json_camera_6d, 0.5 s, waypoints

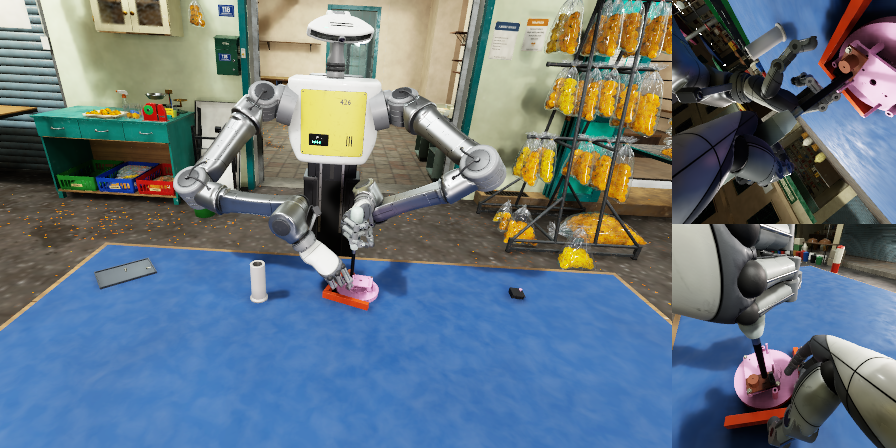R 7 154 1042, 24 60 76, 67 46 -58, 43, tips 12 11 131, 16 92 133, 6 47 80, -11 43 71. L 88 48 951, 43 49 -76, 90 -26 35, 0, tips 19 -51 133, 17 -65 134, 7 -41 77, -10 -36 71. Base. Camera 628, 5 -90 -43
{"right": {"position": [0.007, 0.154, 1.042], "rotation": [0.701, -0.650, 0.294, 0.672, 0.462, -0.579], "gripper": 0.043, "thumb": [0.012, 0.011, 0.131], "index": [0.016, 0.092, 0.133], "middle": [0.006, 0.047, 0.080], "ring": [-0.011, 0.043, 0.071]}, "left": {"position": [0.088, 0.048, 0.951], "rotation": [0.021, 0.832, 0.554, 0.902, -0.255, 0.349], "gripper": 0.000, "thumb": [0.019, -0.051, 0.133], "index": [0.017, -0.065, 0.134], "middle": [0.007, -0.041, 0.077], "ring": [-0.010, -0.036, 0.071]}, "base": [0.000, 0.000, 0.000]}

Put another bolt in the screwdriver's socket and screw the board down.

{"right": {"position": [0.007, 0.153, 1.043], "rotation": [0.701, -0.650, 0.294, 0.672, 0.462, -0.579], "gripper": 0.043, "thumb": [0.012, 0.010, 0.130], "index": [0.016, 0.092, 0.133], "middle": [0.006, 0.047, 0.080], "ring": [-0.011, 0.043, 0.071]}, "left": {"position": [0.088, 0.047, 0.951], "rotation": [0.019, 0.830, 0.558, 0.902, -0.255, 0.348], "gripper": 0.000, "thumb": [0.019, -0.054, 0.132], "index": [0.017, -0.062, 0.133], "middle": [0.007, -0.042, 0.074], "ring": [-0.011, -0.040, 0.066]}, "base": [0.000, 0.000, 0.000]}
